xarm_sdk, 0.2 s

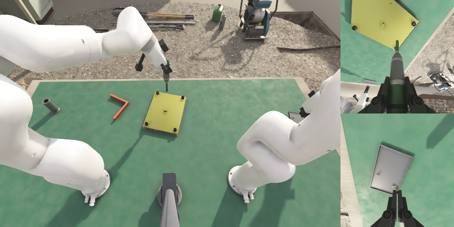R 356 -688 100, 6 -2 -100, -10 99 -3, 2. L 498 9 282, 14 -44 -89, 95 30 0, 29. Camera -90 -1 795, 55 -1 -84, -2 -100 0
right.set_servo_cartesian([355.6, -688.2, 99.7, -178.3, 3.2, -174.3])
right.set_gripper_position(18)
left.set_servo_cartesian([497.9, 8.9, 281.8, 179.8, 27.3, 107.6])
left.set_gripper_position(281)

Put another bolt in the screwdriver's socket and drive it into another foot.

right.set_servo_cartesian([361.4, -664.5, 104.0, -178.5, 2.2, -158.8])
right.set_gripper_position(0)
left.set_servo_cartesian([472.2, -20.0, 292.0, 179.9, 27.3, 103.6])
left.set_gripper_position(3)
